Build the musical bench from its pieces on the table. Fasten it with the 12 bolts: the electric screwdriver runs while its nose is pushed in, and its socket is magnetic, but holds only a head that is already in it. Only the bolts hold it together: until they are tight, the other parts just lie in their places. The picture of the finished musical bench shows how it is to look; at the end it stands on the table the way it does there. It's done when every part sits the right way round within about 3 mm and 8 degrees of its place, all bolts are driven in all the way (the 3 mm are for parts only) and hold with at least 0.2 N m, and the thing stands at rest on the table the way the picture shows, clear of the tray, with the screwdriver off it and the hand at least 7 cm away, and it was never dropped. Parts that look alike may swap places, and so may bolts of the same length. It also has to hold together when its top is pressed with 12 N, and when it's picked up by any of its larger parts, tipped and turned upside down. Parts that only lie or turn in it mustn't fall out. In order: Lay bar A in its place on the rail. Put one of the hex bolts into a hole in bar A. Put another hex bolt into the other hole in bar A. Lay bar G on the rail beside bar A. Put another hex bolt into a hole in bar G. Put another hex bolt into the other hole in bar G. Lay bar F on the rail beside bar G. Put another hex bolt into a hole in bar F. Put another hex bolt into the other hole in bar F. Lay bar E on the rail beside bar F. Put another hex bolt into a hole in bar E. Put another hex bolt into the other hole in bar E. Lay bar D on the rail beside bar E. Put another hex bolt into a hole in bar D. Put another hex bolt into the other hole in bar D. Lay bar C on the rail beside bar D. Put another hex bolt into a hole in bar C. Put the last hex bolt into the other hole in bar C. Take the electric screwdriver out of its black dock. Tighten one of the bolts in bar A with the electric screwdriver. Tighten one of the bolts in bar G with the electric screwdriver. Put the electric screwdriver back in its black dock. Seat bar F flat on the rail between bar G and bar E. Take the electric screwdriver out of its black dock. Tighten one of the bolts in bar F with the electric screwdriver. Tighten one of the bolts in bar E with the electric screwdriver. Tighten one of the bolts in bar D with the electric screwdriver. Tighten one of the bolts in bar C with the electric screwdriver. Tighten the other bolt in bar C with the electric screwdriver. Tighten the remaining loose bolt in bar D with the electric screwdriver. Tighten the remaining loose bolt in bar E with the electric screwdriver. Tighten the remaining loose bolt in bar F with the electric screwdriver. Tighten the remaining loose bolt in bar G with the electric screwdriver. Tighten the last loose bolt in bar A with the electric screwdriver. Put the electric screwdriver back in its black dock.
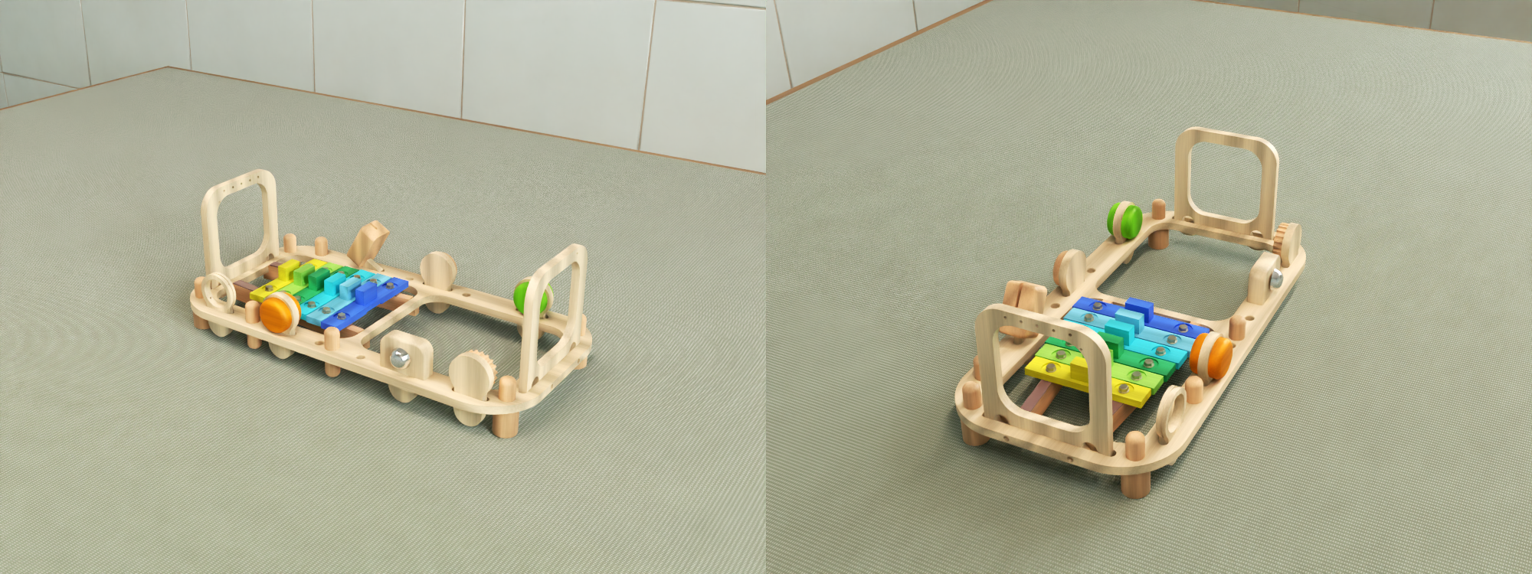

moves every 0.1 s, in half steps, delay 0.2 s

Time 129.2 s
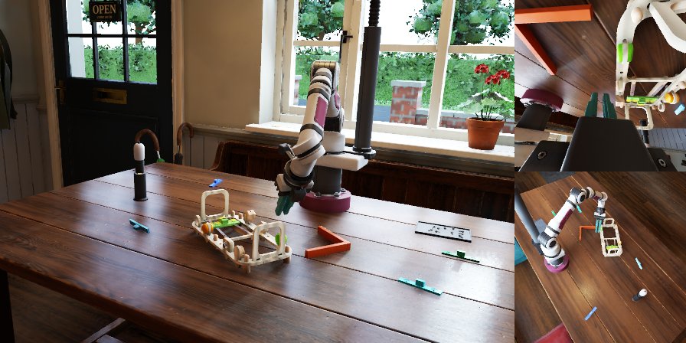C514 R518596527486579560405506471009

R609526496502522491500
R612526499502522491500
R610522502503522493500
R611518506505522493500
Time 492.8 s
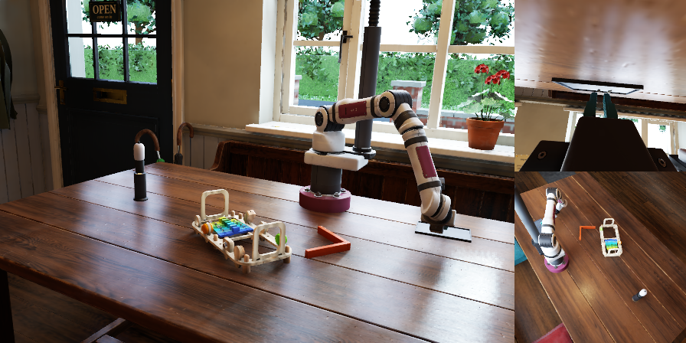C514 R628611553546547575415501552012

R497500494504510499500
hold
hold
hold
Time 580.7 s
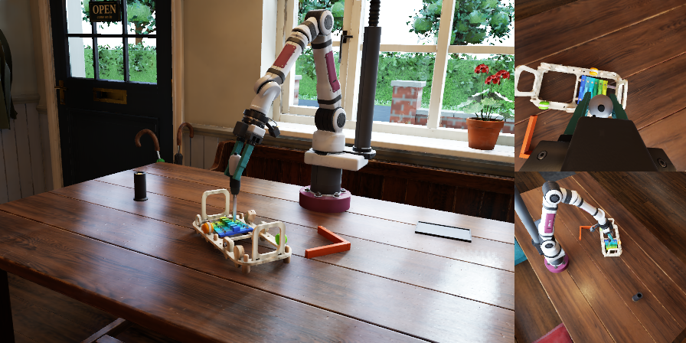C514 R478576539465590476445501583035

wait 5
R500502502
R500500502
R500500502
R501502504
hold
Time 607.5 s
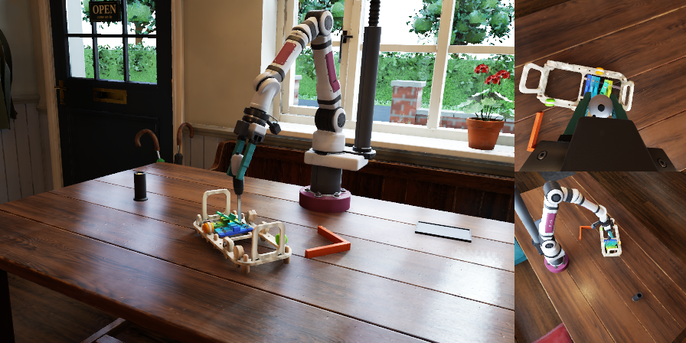C514 R480575535469592477442501582035

R500502500
hold
R498502498
R496502499
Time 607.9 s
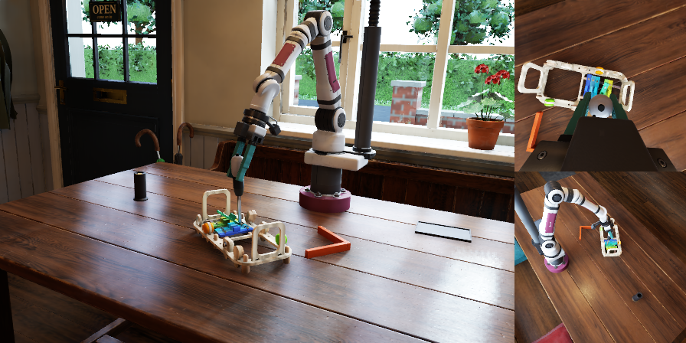C514 R480576535470593477442501582035

hold
hold
R496502499
R496504499
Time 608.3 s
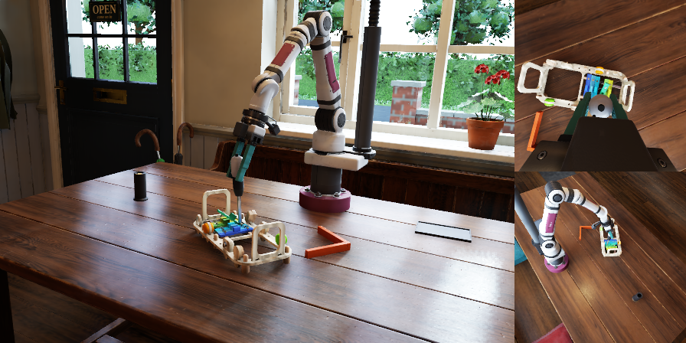C514 R480576535470593477442501582035

hold
R498504498
hold
hold
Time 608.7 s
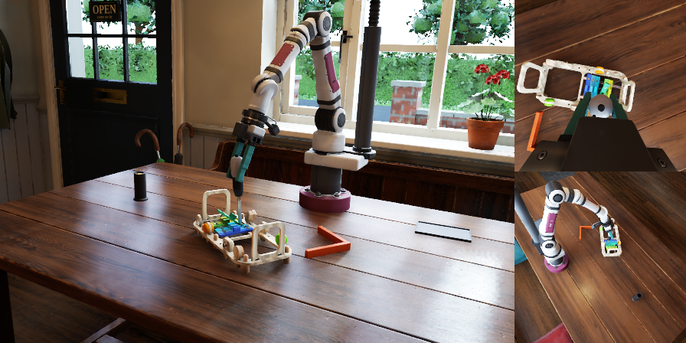C514 R480576535471593478442502582035

hold
hold
hold
hold
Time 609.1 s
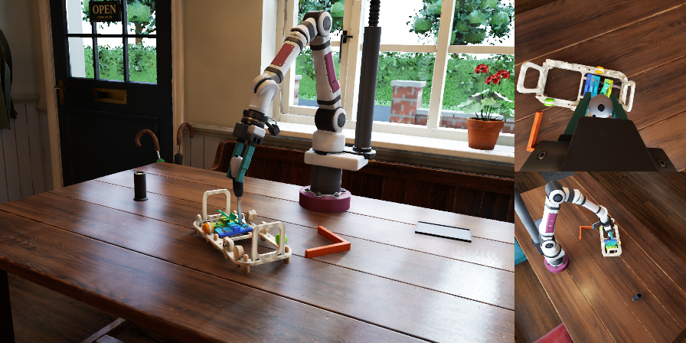C514 R480576535471593478442501582035

hold
hold
hold
hold
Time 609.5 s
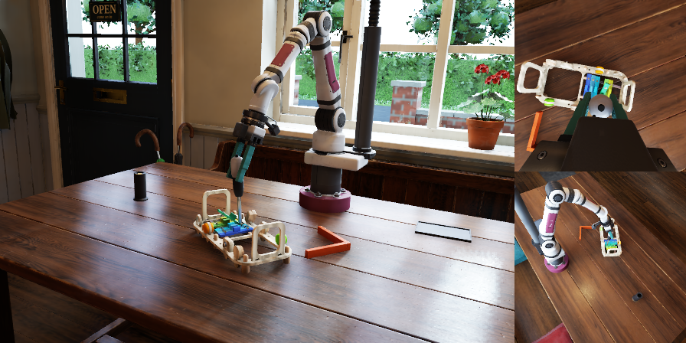C514 R480576535471593478442501582035

hold
hold
R496502499
R491502498
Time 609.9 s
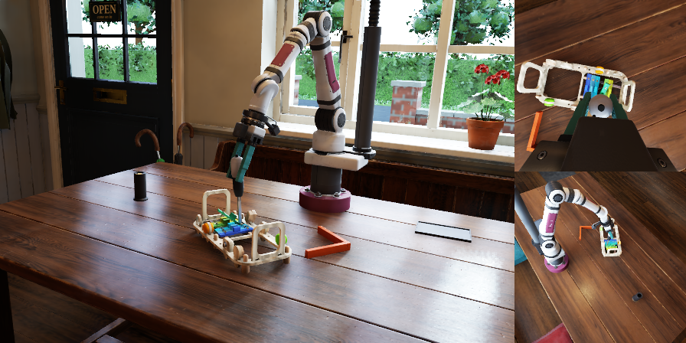C514 R480576535471593478442501582035

hold
R491502498
R494502499
R496502501
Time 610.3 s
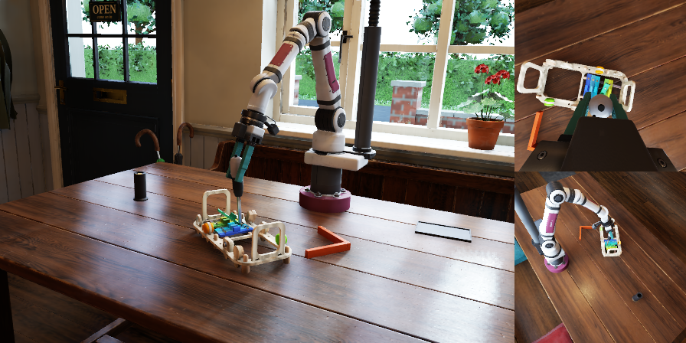C514 R480576535472593478442502582035

R498502500
hold
R498502498
hold
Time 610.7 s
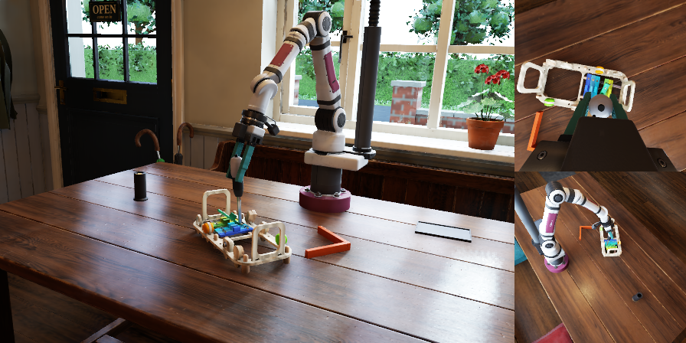C514 R480576535471593478442502582035

hold
hold
hold
hold
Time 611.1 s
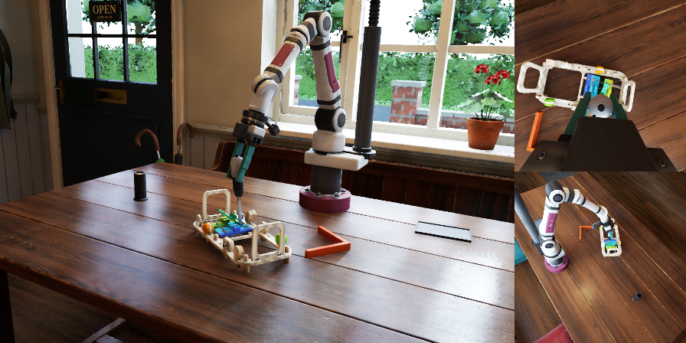C514 R480576535471593478442501582035

hold
hold
R496500499
R496498499
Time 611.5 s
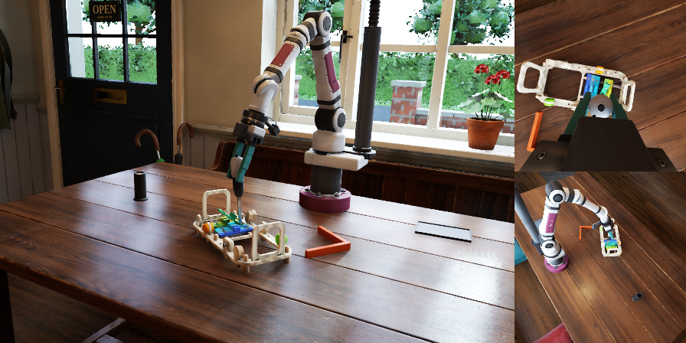C514 R480576535471593478442501582035

R494498499
R493498497
R493498495
hold
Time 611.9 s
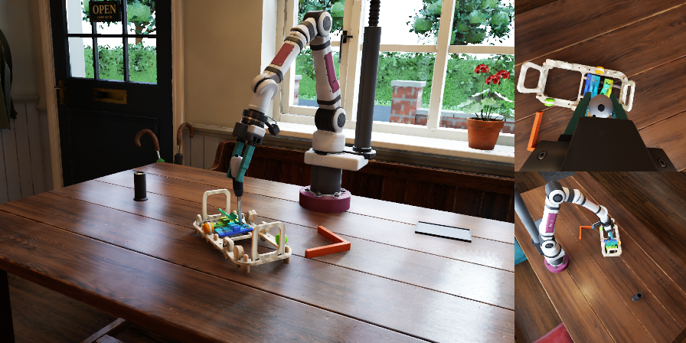C514 R480576535471593478442502582035

R498500500
R500500502497498505500
hold
R498504500
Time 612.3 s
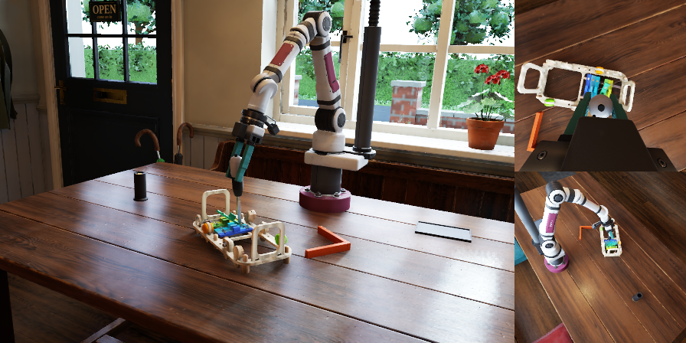C514 R480576535471593477442502582035

hold
hold
R496504499
hold
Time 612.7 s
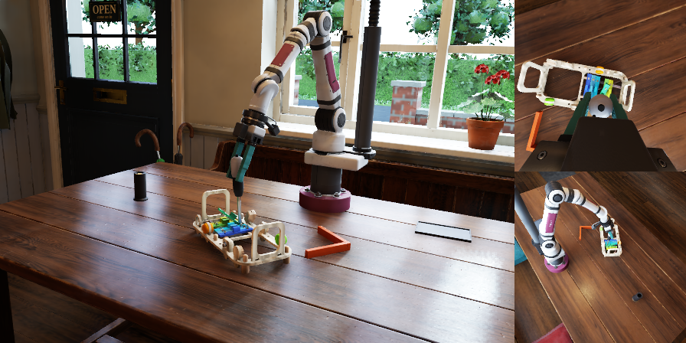C514 R480576535471593477442502581035

hold
hold
hold
hold
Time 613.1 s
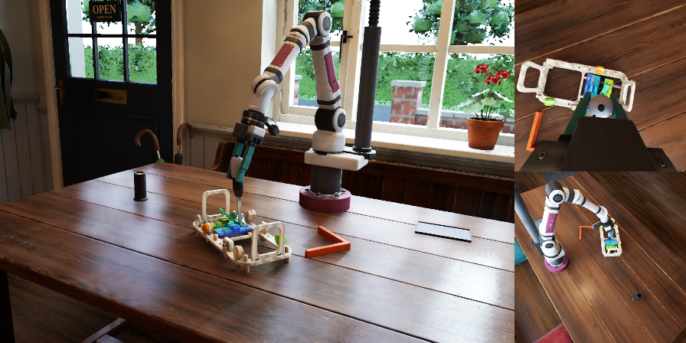C514 R480576535471593477442502581035

hold
hold
hold
hold
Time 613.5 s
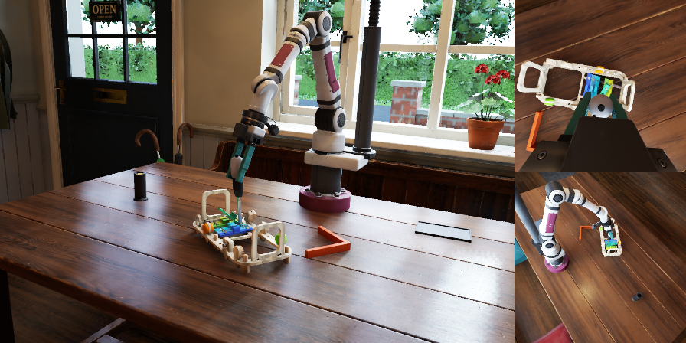C514 R480576535471593477442502581035

hold
hold
R491502498
R489502496
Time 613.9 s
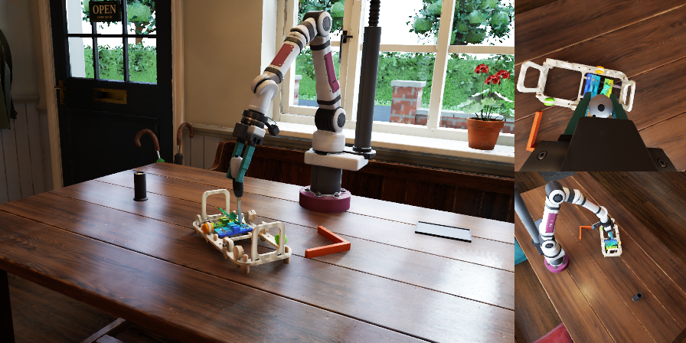C514 R480576535471593477442502581035

R489502496
hold
R496500499
R500500502
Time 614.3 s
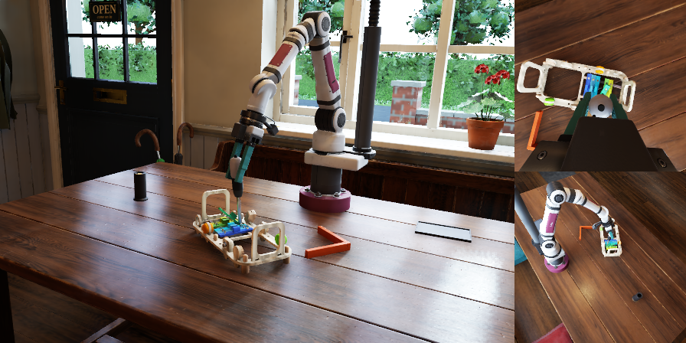C514 R480577535472594478442502581035

hold
hold
hold
hold
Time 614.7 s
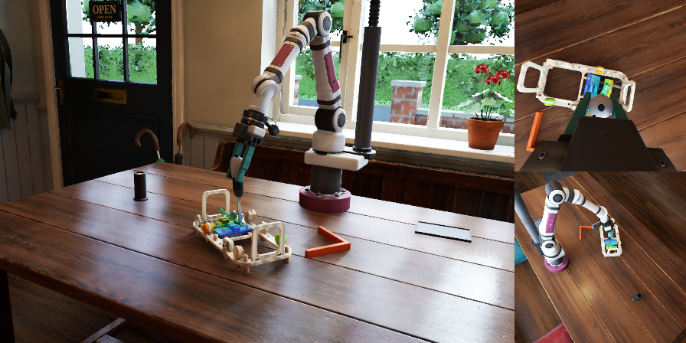C514 R480576535471593477442502581035

hold
hold
hold
hold
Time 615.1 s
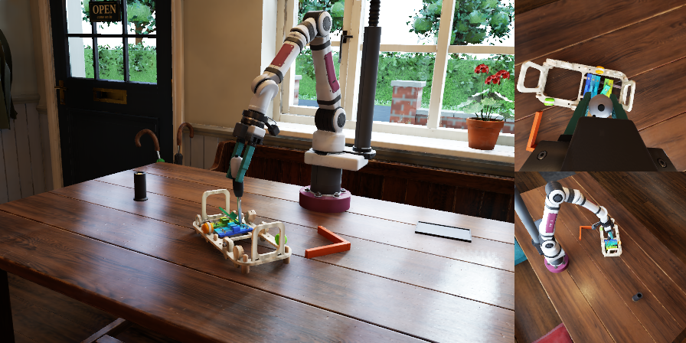C514 R480576535471593477442502581035

hold
hold
R496498499
R496496499
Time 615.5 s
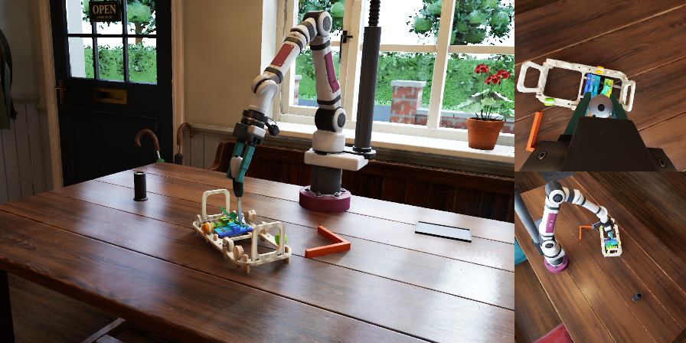C514 R480576535471593477442502581035

R493496497
R491498498
hold
hold
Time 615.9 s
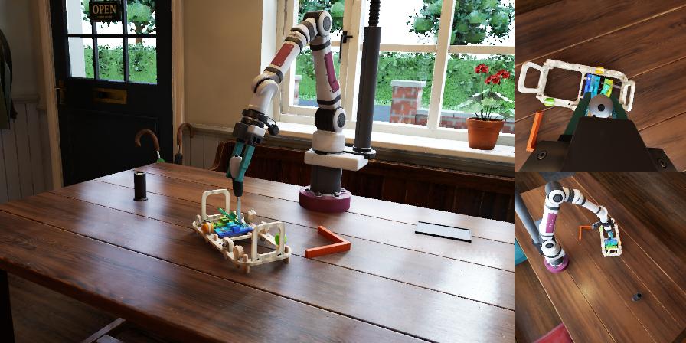C514 R480576535471593477442502581035

R500500502
R502500502
R500502502
R498504500
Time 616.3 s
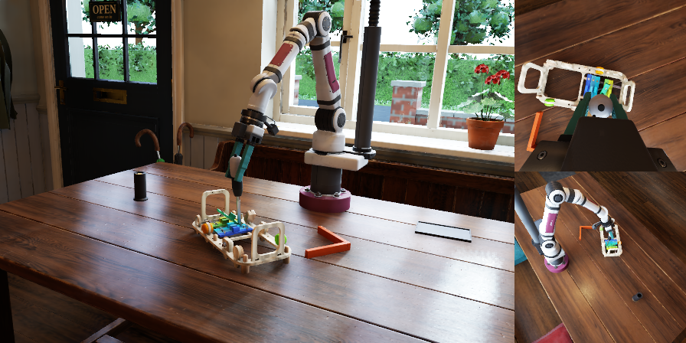C514 R480576535470593477442502581035

hold
hold
hold
hold
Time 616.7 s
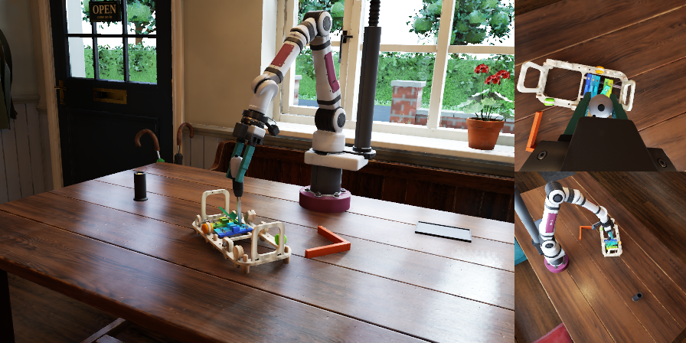C514 R480576535470593477442502581035

hold
hold
hold
hold
hold
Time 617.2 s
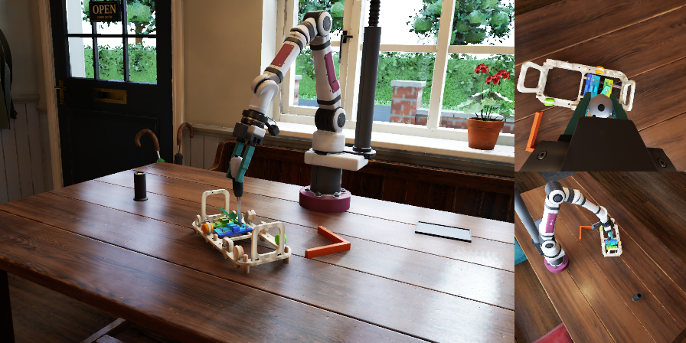C514 R480576535470593477442502581035

hold
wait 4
R498500500
R498498500
hold
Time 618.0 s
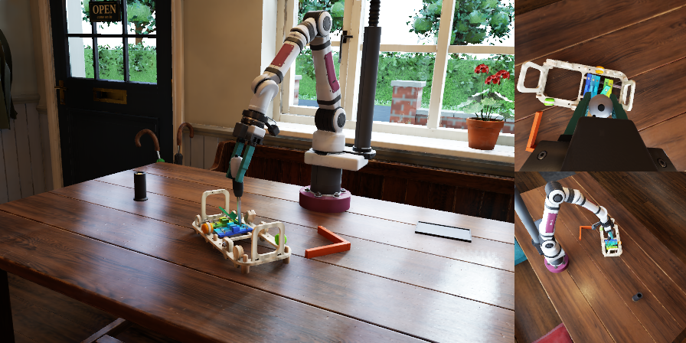C514 R480576535470593477442502581035

R498496498
hold
hold
R498496500
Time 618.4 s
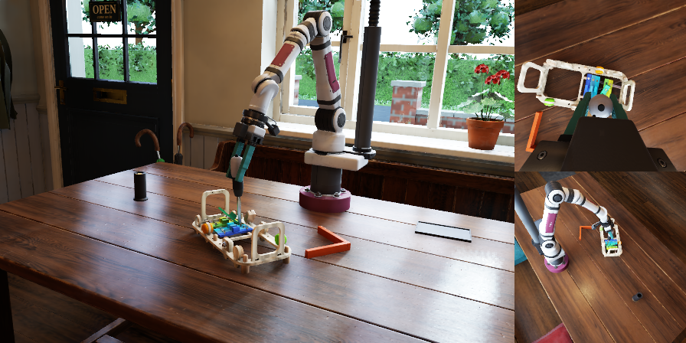C514 R480576535470593477442502581035

R498494500
hold
R500494500
R502492500
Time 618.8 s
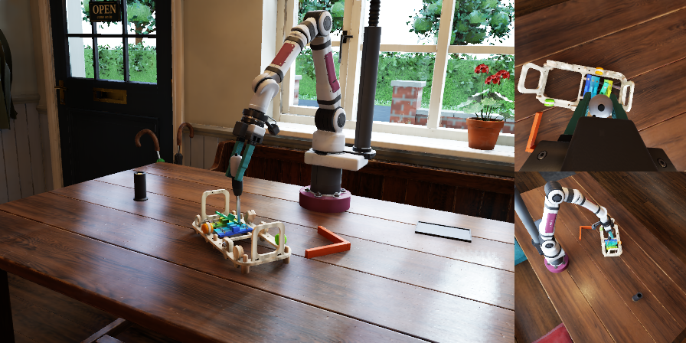C514 R480575535469592476442501581035

R502492500
R500496500
hold
hold
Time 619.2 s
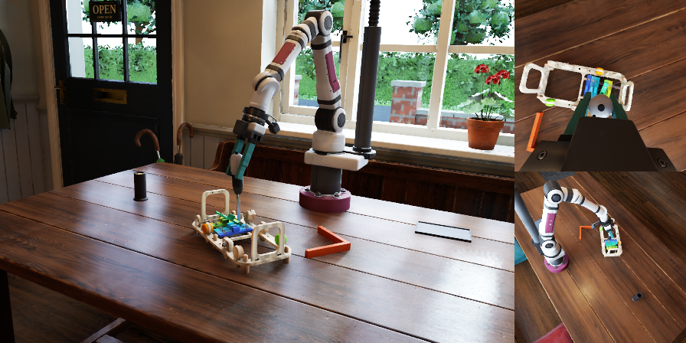C514 R480574535469592476442501581035

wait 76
R500492500
R502480502
R502470502
R502468500
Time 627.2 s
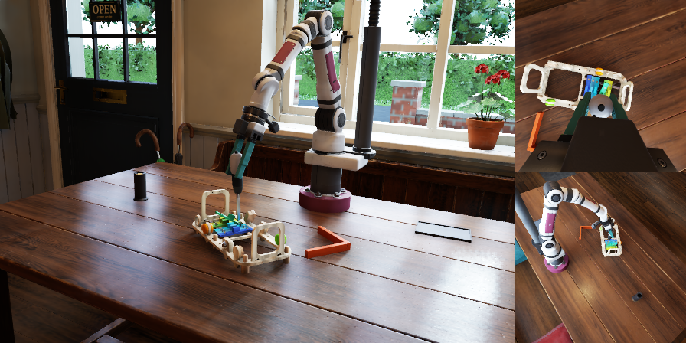C514 R480573535469592476442501581035

R500468500
R500470500
R502476500
hold
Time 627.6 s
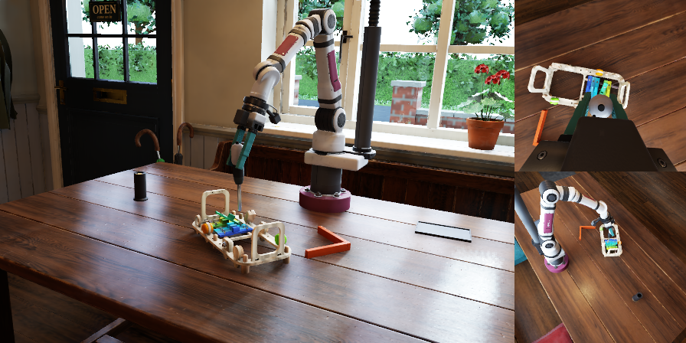C514 R480567535469592476442501581035

hold
hold
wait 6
R500492500
R500472500
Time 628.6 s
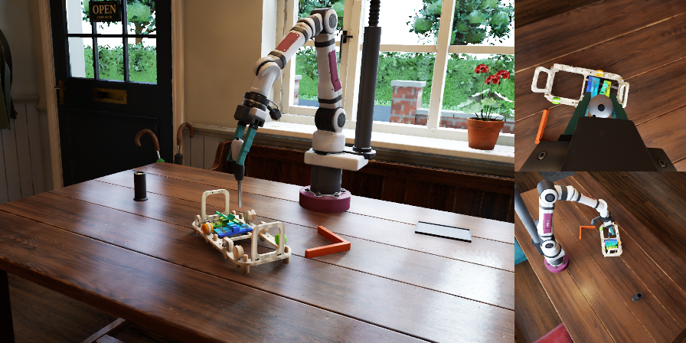C514 R480565535469592476442501581035

R500448500
R498422500
R488410502500502500500
R459420508500508500500
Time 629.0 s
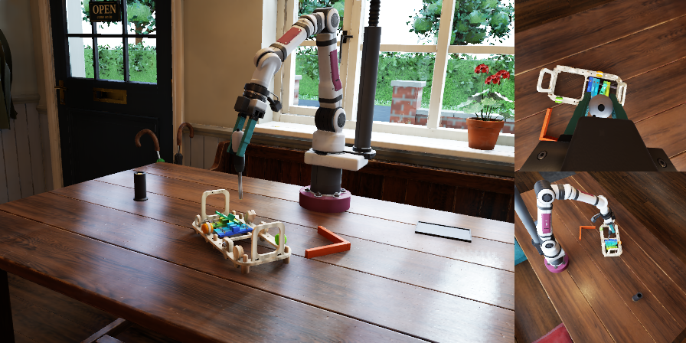C514 R480555535470592476442501581035

R429442513500514500500
R408468519500516502500
R399488527501518504500
R397500536501518504500
